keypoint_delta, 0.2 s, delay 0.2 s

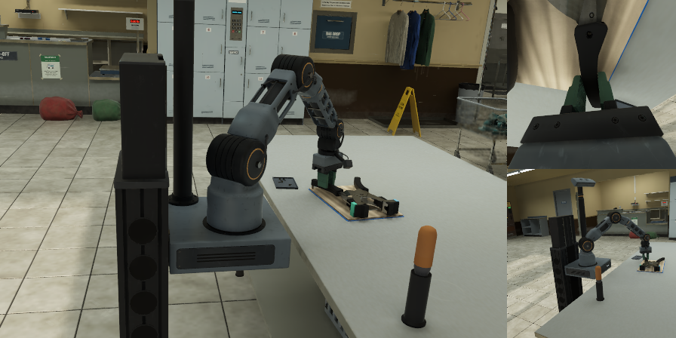R 272 525 1611, 2 100 2, -76 3 -65, 23. Base. Camera 567, 1 29 96, 100 -5 0

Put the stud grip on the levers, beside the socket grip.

R501500499507500506492501494 B500500500
